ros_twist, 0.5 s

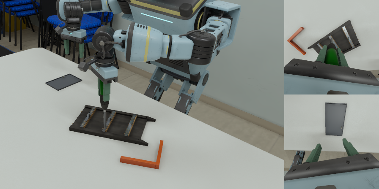R 387 -302 902, 0 0 -100, 27 -96 0, 70. L 595 104 928, 0 1 -100, -34 -94 -1, 31. Base. Camera 1241 741 1461, -70 -51 -50, -62 78 8

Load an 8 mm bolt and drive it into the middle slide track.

right_twist: {linear: {x: 0.000, y: 0.000, z: 0.000}, angular: {x: 0.00, y: 0.00, z: 0.00}}
right_gripper: {position: 0.070}
left_twist: {linear: {x: 0.000, y: 0.000, z: 0.000}, angular: {x: 0.00, y: 0.00, z: 0.00}}
left_gripper: {position: 0.000}
cmd_vel: {linear: {x: 0.000, y: 0.000}, angular: {z: 0.000}}
